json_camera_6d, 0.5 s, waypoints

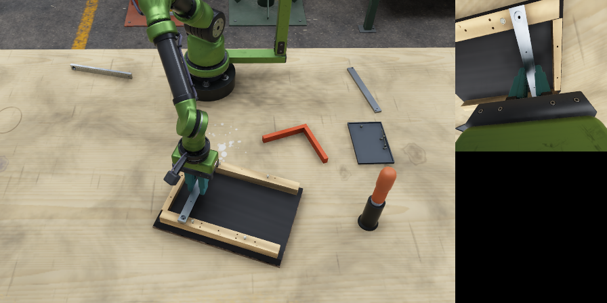R -71 82 1138, 0 64 77, -94 -25 22, 20. Camera 983, 0 -64 -77
{"arm": {"position": [-0.071, 0.082, 1.138], "rotation": [-0.335, 0.724, -0.603, -0.942, -0.254, 0.218], "gripper": 0.020}}

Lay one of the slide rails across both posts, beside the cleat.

{"arm": {"position": [-0.072, 0.084, 1.141], "rotation": [-0.335, 0.724, -0.603, -0.942, -0.254, 0.218], "gripper": 0.000}}
